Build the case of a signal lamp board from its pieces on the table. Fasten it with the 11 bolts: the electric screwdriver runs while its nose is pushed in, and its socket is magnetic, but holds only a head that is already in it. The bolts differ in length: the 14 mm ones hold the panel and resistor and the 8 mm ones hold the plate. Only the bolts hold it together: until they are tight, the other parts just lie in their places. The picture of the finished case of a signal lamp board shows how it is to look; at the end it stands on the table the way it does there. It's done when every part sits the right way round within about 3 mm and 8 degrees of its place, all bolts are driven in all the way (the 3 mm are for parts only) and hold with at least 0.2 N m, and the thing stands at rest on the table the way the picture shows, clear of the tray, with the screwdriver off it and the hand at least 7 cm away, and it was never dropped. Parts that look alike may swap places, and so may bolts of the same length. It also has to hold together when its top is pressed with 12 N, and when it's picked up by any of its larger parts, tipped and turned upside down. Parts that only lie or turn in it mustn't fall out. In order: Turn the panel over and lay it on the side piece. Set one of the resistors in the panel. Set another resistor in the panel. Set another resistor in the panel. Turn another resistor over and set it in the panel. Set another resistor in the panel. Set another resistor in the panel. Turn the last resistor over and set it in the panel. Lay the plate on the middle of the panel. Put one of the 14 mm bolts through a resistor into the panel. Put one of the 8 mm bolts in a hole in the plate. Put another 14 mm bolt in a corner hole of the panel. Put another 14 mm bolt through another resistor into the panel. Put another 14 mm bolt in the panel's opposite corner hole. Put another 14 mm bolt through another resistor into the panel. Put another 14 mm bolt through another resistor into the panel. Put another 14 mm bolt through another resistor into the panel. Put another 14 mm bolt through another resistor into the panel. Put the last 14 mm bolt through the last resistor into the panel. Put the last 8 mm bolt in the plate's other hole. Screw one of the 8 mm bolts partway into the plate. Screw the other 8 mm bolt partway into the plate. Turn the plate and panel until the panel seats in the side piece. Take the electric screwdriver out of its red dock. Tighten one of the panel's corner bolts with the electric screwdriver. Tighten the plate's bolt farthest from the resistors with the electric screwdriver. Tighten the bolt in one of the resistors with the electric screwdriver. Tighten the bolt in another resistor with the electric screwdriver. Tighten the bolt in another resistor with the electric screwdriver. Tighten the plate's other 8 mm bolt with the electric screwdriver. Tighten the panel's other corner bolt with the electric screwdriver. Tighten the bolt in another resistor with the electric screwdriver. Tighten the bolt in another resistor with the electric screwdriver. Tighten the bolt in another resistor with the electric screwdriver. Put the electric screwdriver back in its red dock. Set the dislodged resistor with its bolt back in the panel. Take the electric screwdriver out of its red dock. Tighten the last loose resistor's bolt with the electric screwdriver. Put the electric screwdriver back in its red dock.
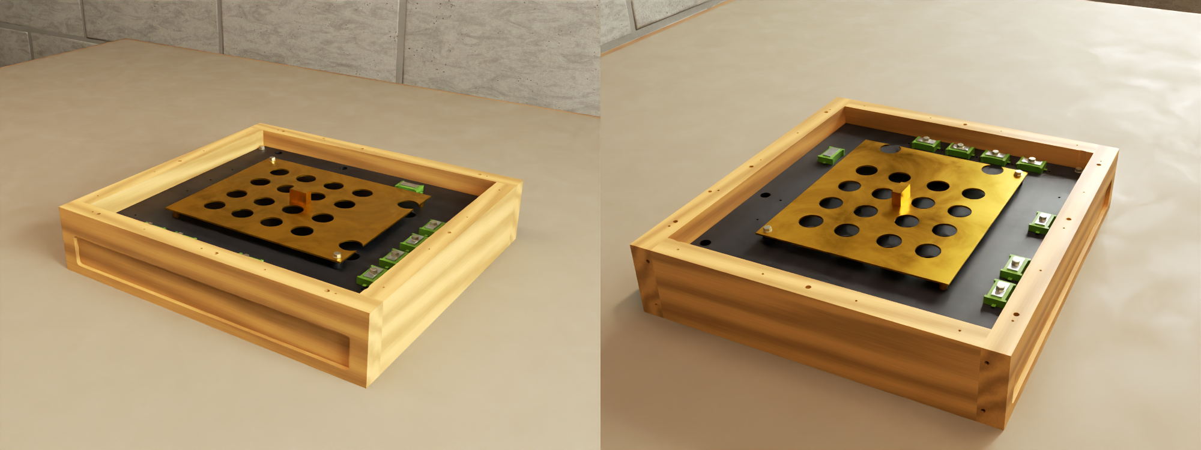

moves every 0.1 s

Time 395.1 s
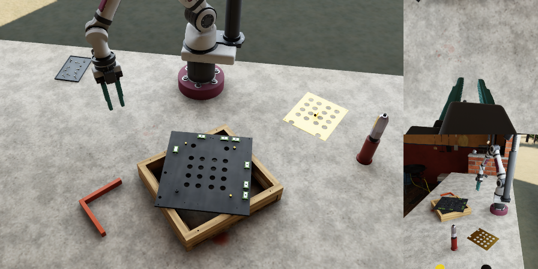C548 R424723480509599485408502460028

R471506546501517500500
R475506547500516501500
R479506548500516501500
R483506550501517501500
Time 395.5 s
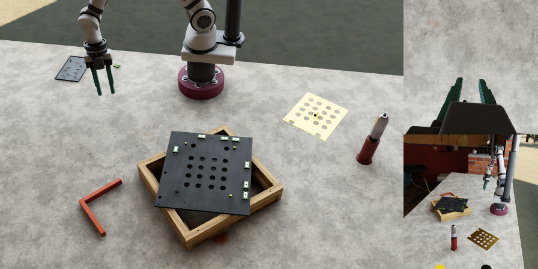C548 R414725497506598482402503480031

R486506551501517501500
R488506551500516500503
R490506551500516500500
R494506552501517501500
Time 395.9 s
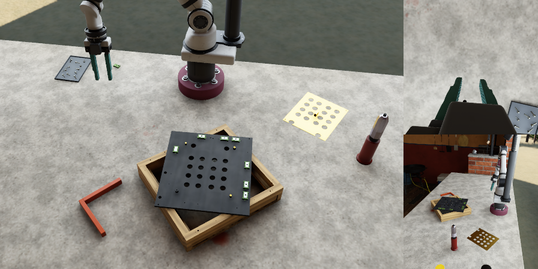C548 R408727520501598479400503507034

R499506553501517501500
R503506554501517500500
R505506554501517500500
R508507552501516501504
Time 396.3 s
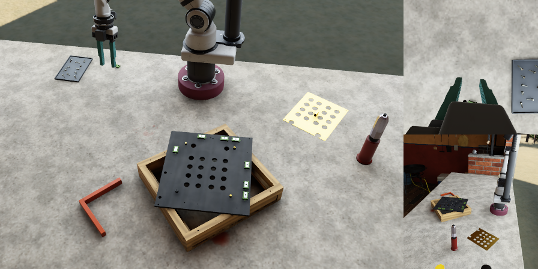C548 R408729543495598479405502532034

R511508549501515501500
R511511539501512500500
R507516523502508499500
R503518510
